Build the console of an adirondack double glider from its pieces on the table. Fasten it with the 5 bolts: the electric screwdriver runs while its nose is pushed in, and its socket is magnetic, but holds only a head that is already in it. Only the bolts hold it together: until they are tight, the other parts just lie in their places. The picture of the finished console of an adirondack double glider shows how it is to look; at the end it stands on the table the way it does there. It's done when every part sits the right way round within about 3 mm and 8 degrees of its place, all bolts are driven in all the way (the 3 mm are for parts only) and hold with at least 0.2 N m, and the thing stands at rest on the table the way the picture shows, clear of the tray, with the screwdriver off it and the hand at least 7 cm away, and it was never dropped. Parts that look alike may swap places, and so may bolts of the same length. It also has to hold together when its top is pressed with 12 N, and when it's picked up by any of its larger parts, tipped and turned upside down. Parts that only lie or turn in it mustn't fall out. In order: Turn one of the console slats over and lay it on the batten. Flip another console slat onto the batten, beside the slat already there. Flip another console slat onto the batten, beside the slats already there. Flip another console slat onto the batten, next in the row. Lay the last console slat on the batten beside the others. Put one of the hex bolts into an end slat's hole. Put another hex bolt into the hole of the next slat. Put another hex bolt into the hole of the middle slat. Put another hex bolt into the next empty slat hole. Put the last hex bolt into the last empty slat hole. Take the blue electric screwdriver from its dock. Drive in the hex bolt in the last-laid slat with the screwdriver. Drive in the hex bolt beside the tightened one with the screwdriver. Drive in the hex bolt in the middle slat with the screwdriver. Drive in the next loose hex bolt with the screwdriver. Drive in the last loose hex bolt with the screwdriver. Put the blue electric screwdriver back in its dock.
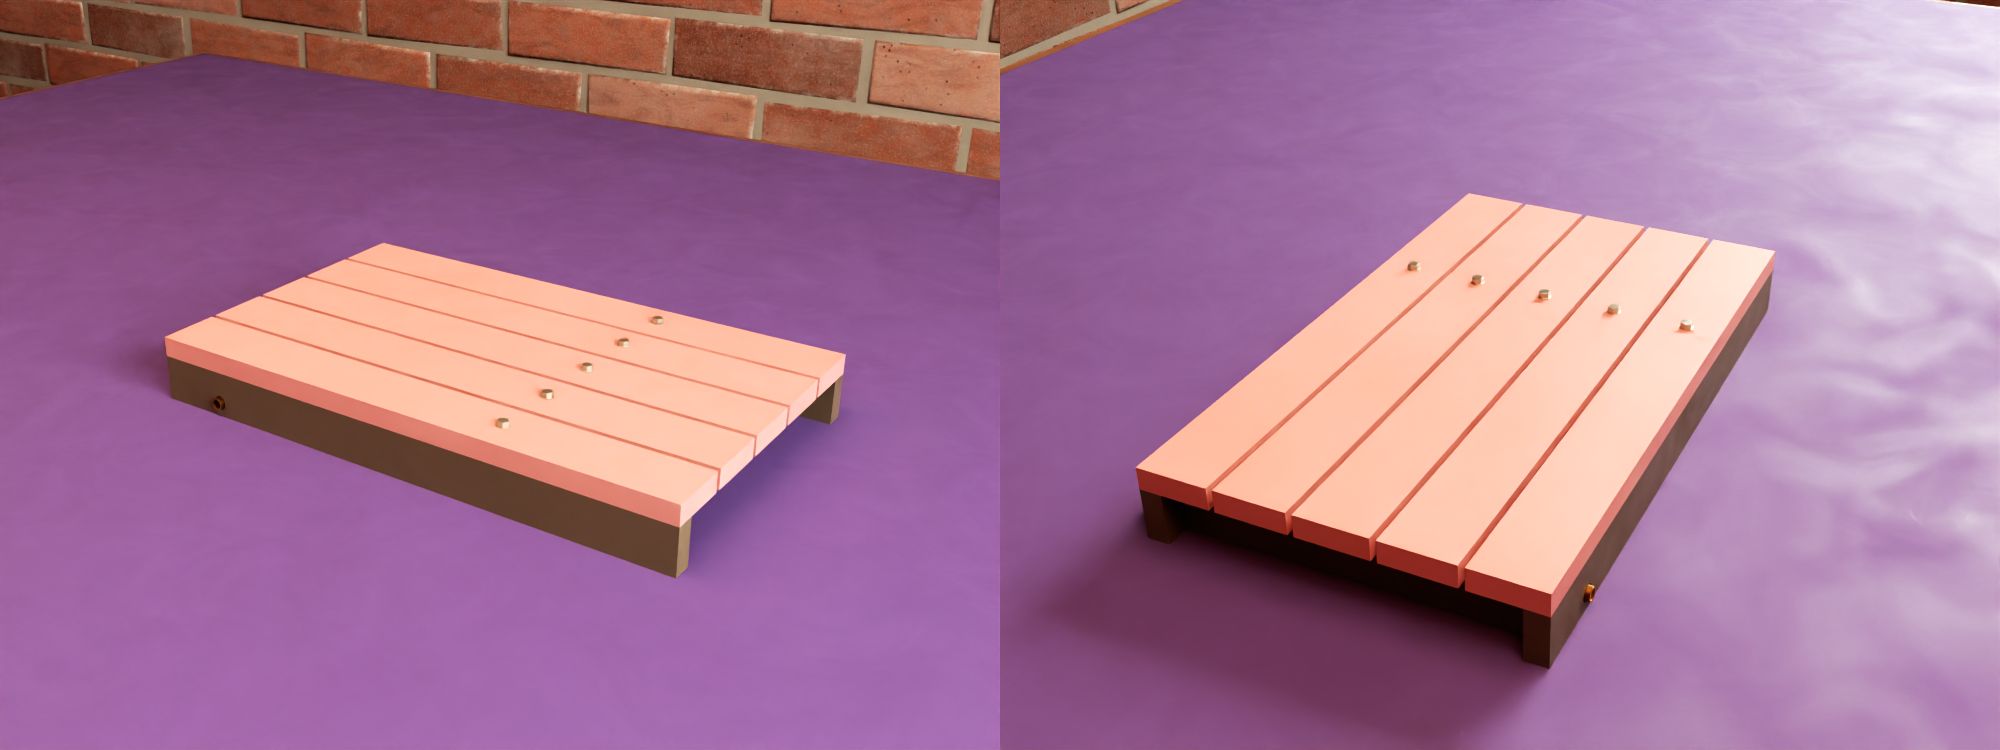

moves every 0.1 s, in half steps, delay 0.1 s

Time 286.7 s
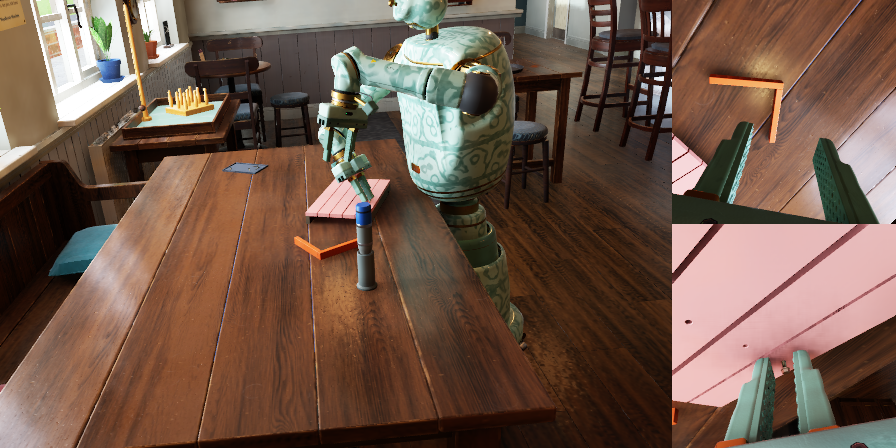C523 R512658670542582461572496569016e489625763 L492604597480598493414479453047e569564575

hold
hold
hold
hold
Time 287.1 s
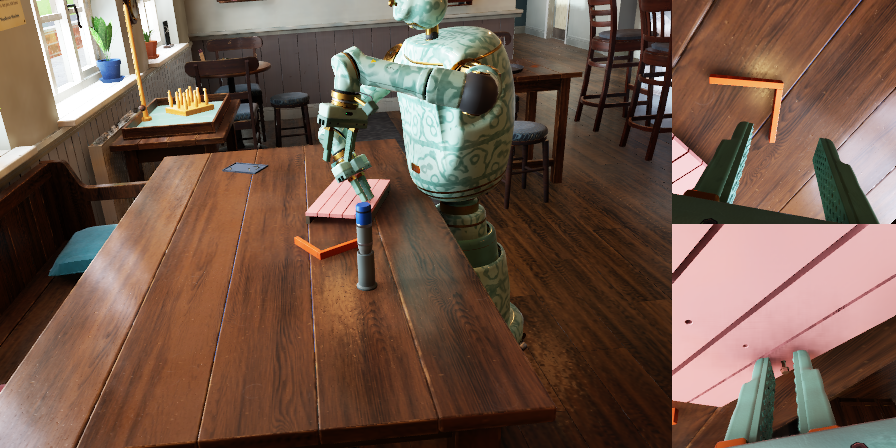C523 R512658670542582461572496569016e489625763 L492604597480598493414479453047e569564575

hold
hold
hold
hold
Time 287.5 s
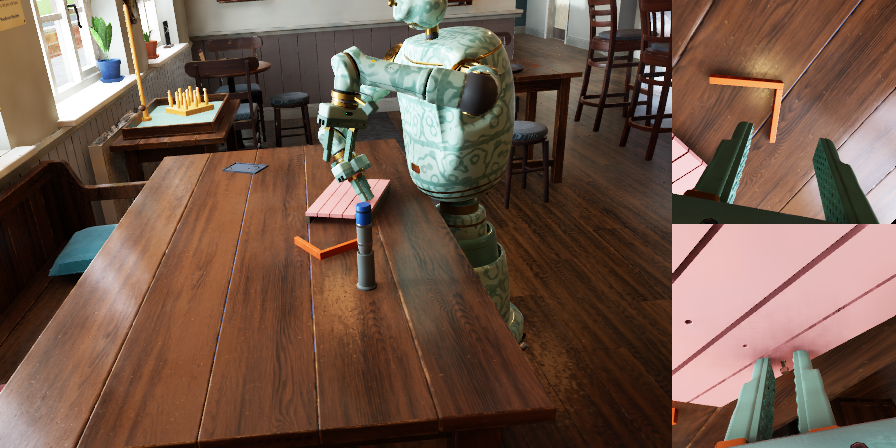C523 R512658670542582461572496569016e489625763 L492604597480598493414479453047e569564575

hold
hold
hold
hold
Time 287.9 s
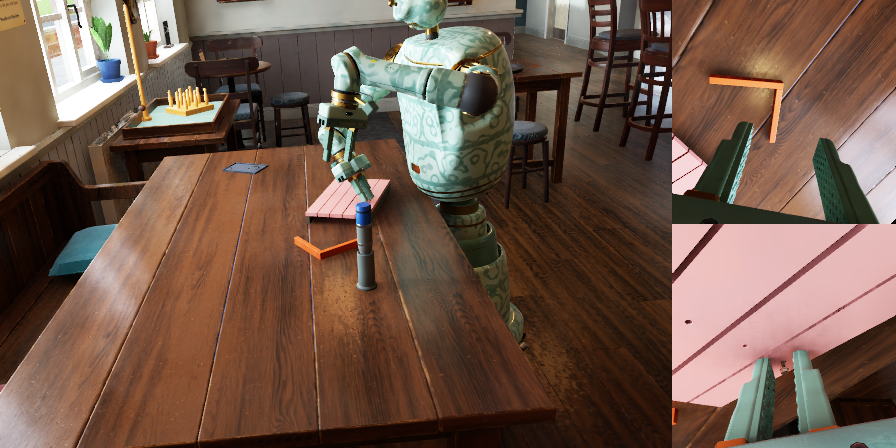C523 R512658670542582461572496569016e489625763 L492604597480598493414479453047e569564575

hold
hold
hold
hold
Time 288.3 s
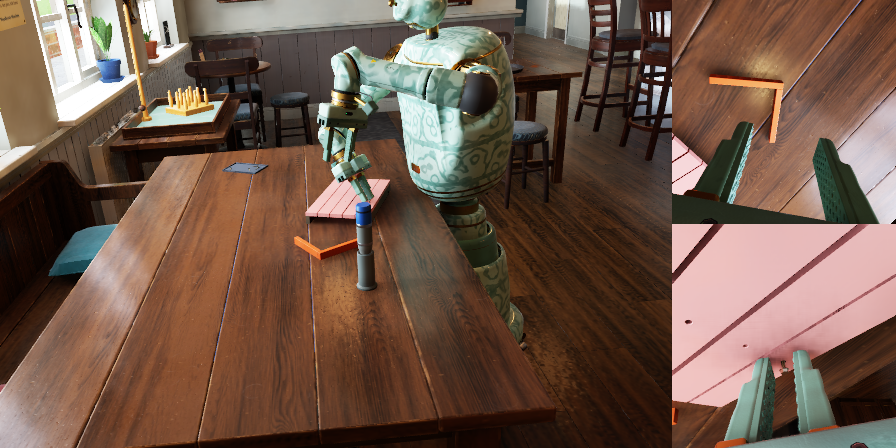C523 R512658670542582461572496569016e489625763 L492604597480598493414479453047e569564575

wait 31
R500496500
R499480502
R495462506499500502504
R482458527500498507500
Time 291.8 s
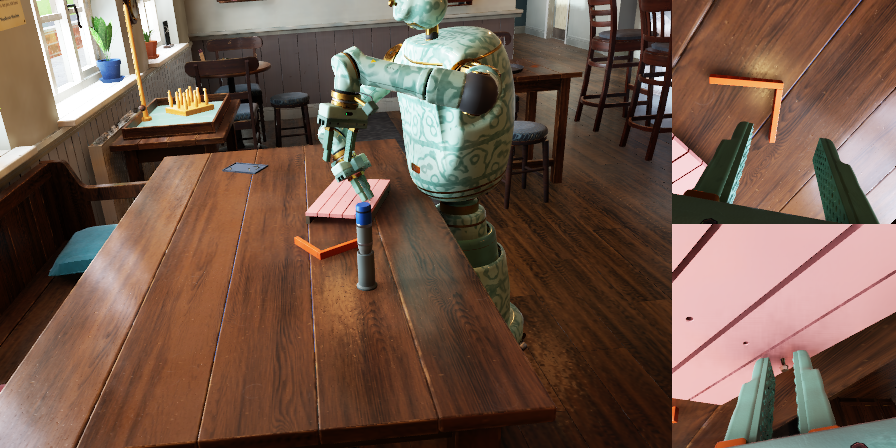C523 R512657670542582461572496569016e488624763 L492604597480598493414479453047e569564575

R467464547502496514500
R448482569502494521500
R438498581501490526500
R434504588501488528500
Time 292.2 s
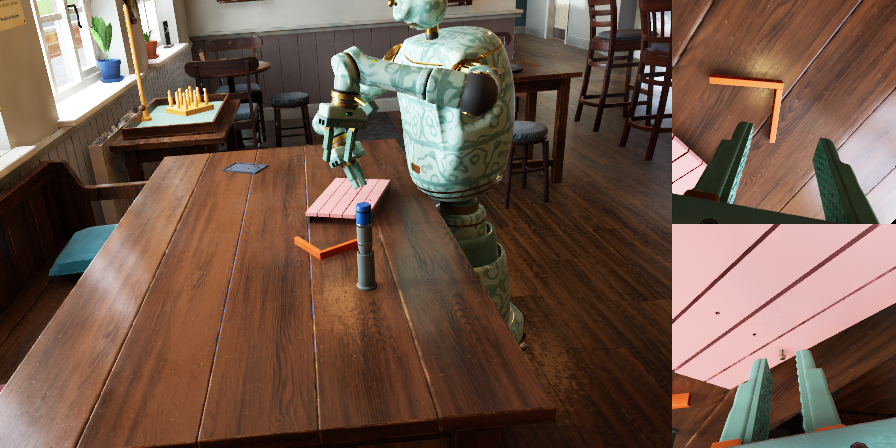C523 R505650679535586462570503571020e484618771 L492604597480598493414479453047e569564575

R435504589503488530505e506482578
R435504589504490531500
R435506589505490529500
R432506589505488529500
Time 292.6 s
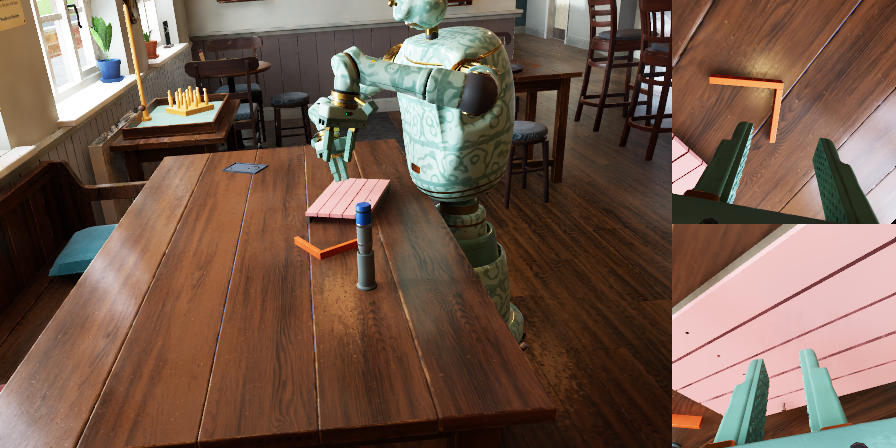C523 R492651698519592465563516576025e485614788 L492604597480598493414479453047e569564575

R432506589505488529500
R432504589507488528500
R434502591509488527505
R434502591509488527500
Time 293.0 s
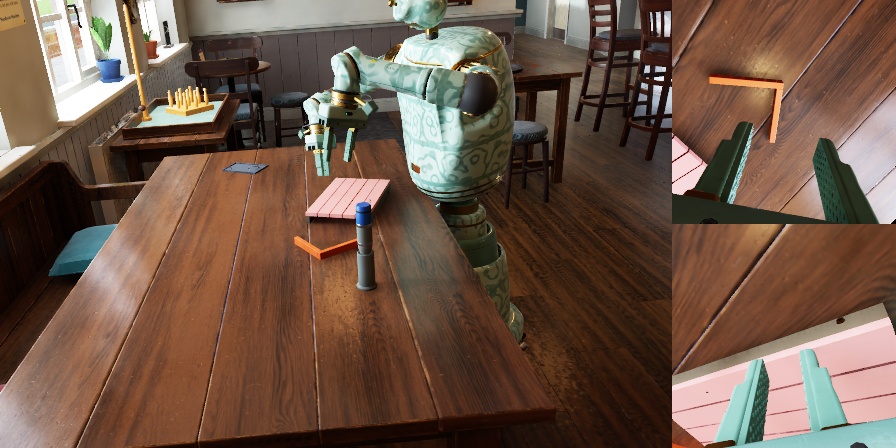C523 R477652716502595469551525582025e489608804 L492604597480598493414479453047e569564575

R435502589508488529500
R434502591511490528500
R434500591511490528500
R435502589512488527500
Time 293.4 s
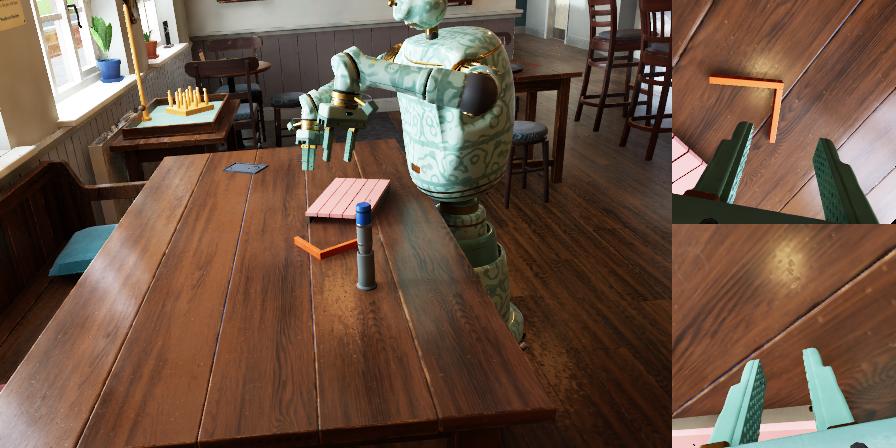C523 R463652735485596475538529588030e496602817 L492604597480598493414479453047e569564575

R435502589512488527505
R432502589512490527500
R432502589513490525504
R434502591515490526500
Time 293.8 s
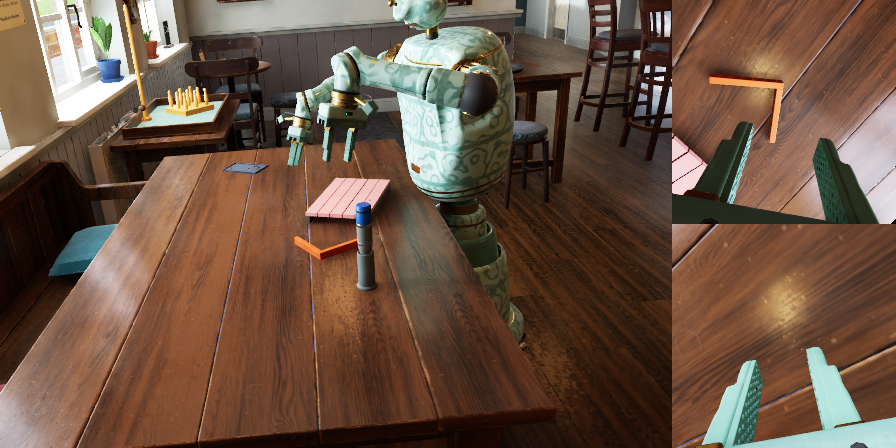C523 R449653754469593482525527593035e504595826 L492604597480598493414479453047e569564575

R437500590515490526500
R437500590516490525500
R435500589516490525500
R435500589516490525500
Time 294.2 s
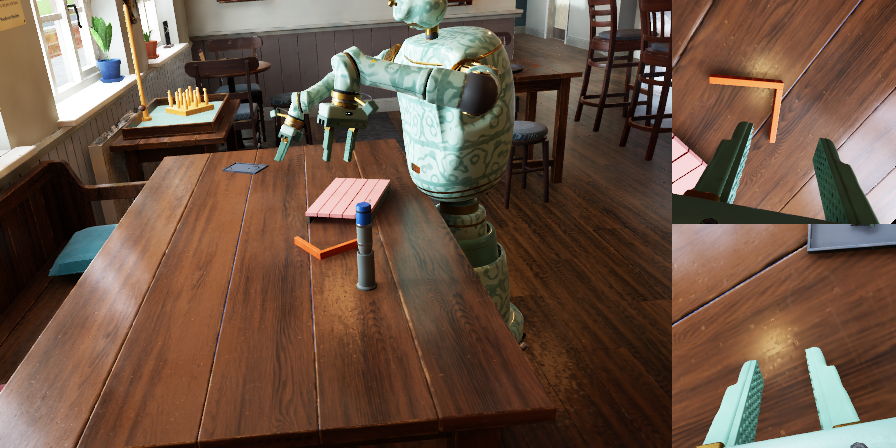C523 R435653773454588489513520597034e509589831 L492604597480598493414479453047e569564575

R437500590518492523500
R437498590519492524500
R439498587518492523500
R451498571516494519500
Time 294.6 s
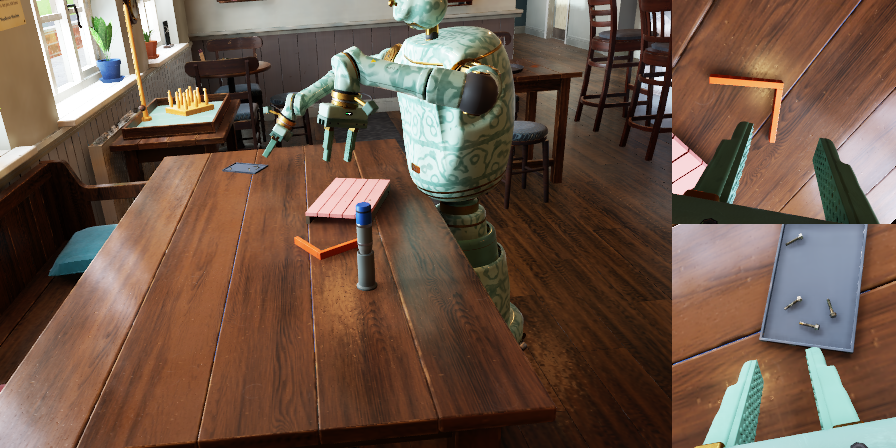C523 R421653792440580496504508600034e512587833 L492604597480598493414479453047e569564575

R466498552512496514500
R482500527
R494500508
hold
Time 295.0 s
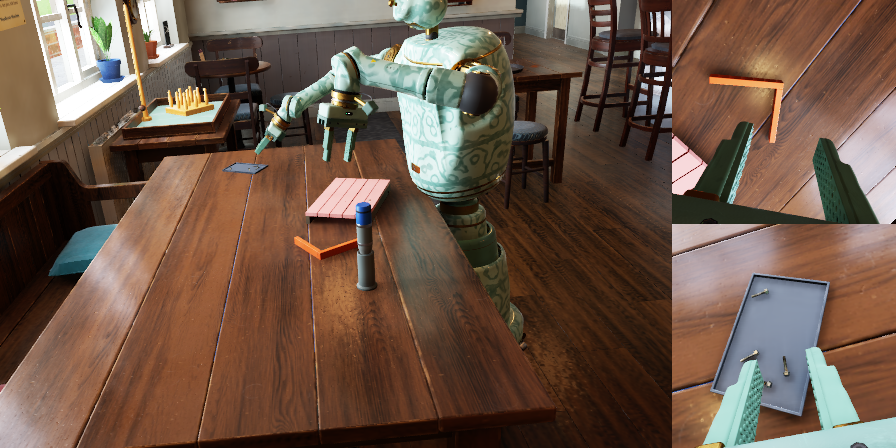C523 R413653804432574500500500600034e512587833 L492604597480598493414479453047e569564575

hold
hold
hold
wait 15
R500500500500500500494
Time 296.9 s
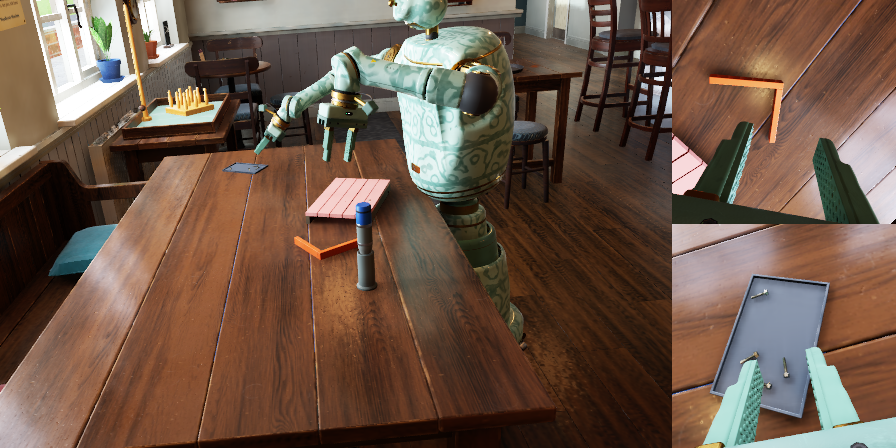C523 R413653803432573500500500600034e512587833 L492604597480598493414479453047e569564575

R498514499500502500500
R494530498500504500496
R491542496502504501500
R491544496502504501500
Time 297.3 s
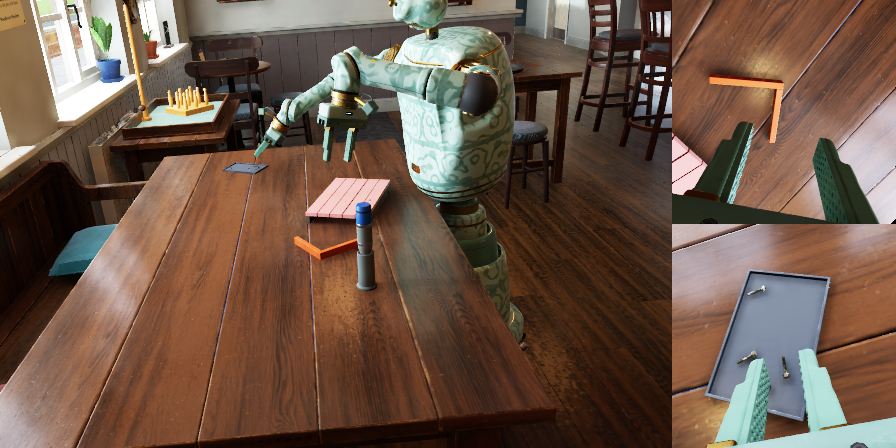C523 R412657803432573501502500600024e511589832 L492604597480598493414479453047e569564575

R492536497
R496524499500502500500
R498512499
R500504500
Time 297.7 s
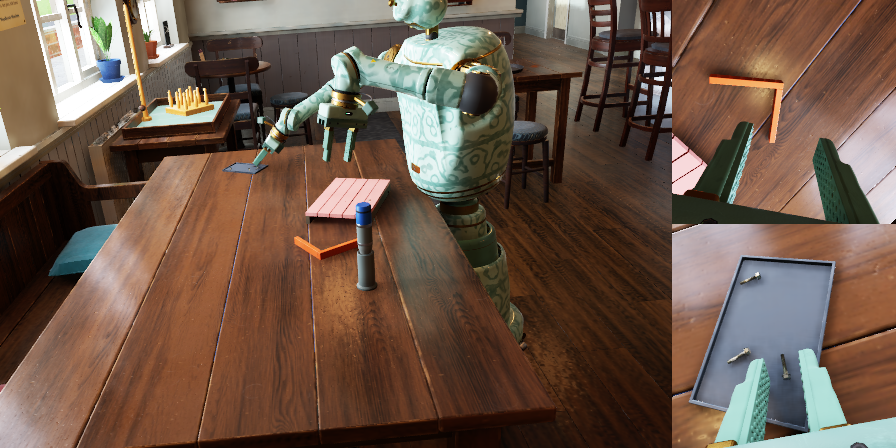C523 R411664802432573503504500600024e509595829 L492604597480598493414479453047e569564575

hold
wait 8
R500500500500498500492
R497502500500496500500
R496502499500494500490
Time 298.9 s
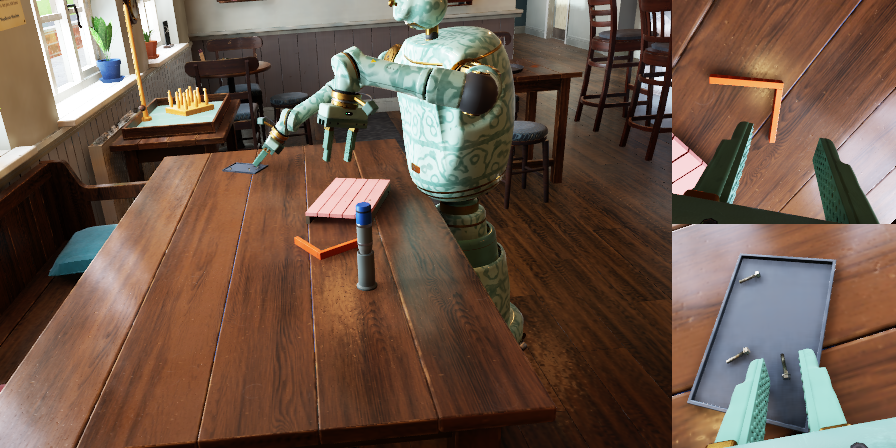C523 R410665802432573502503500600024e508596829 L492604597480598493414479453047e569564575

R497504498
R500504500
R500504500
R500504500
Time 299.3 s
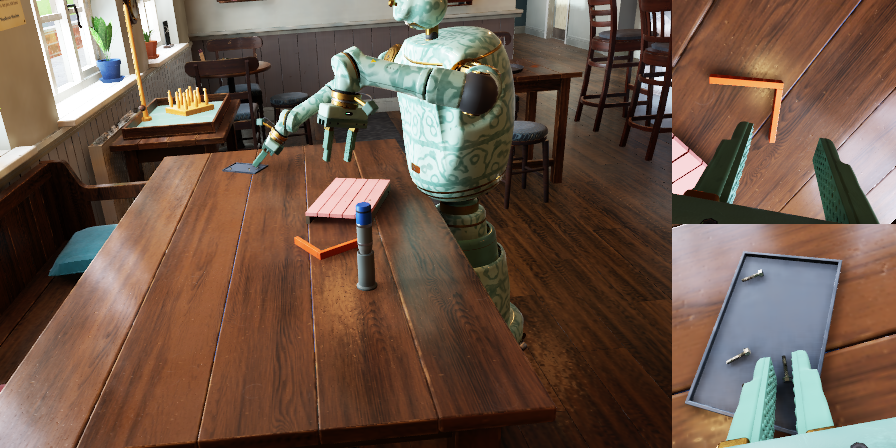C523 R410666802432573501500500600014e508596828 L492604597480598493414479453047e569564575

R501504498
hold
R500500500
hold
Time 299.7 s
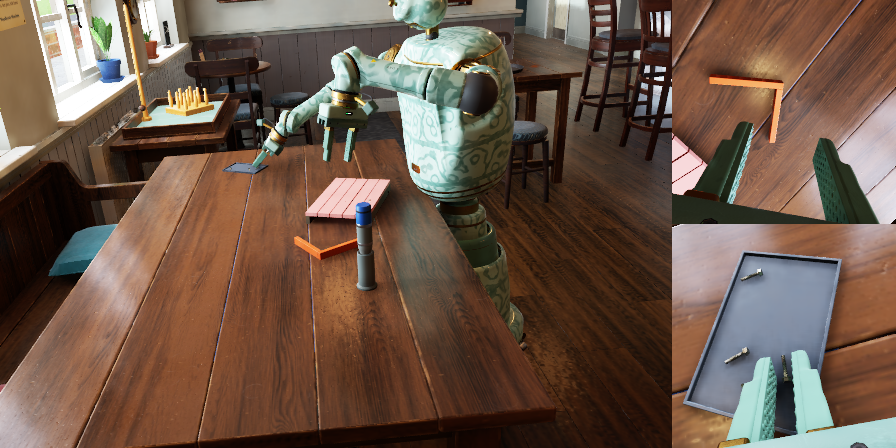C523 R410666802432573501501500600014e508597828 L492604597480598493414479453047e569564575

hold
hold
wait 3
R502500501500500500486
hold
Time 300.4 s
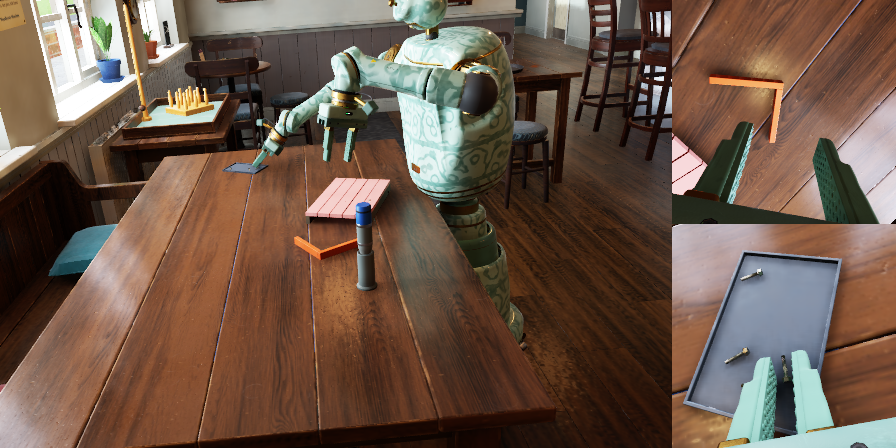C523 R410666802432573501500500600014e508597828 L492604597480598493414479453047e569564575

hold
hold
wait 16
R501486498
R501462498
